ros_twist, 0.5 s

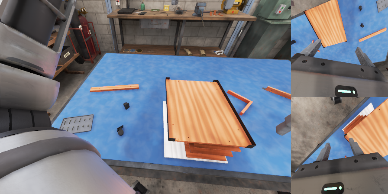R 372 -149 1042, 0 1 -100, -1 100 1, 60. L 452 142 1228, 0 0 -100, -1 100 0, 110. Base. Head 35 45. Camera 106 47 1256, 58 41 -71, 58 -81 0

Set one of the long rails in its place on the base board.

right_twist: {linear: {x: 0.000, y: 0.000, z: 0.000}, angular: {x: 0.00, y: 0.00, z: 0.00}}
right_gripper: {position: 0.060}
left_twist: {linear: {x: -0.002, y: 0.022, z: -0.033}, angular: {x: 0.00, y: 0.00, z: 0.22}}
left_gripper: {position: 0.103}
cmd_vel: {linear: {x: 0.000, y: 0.000}, angular: {z: 0.000}}
head: {pan: 0.00, tilt: 0.00}
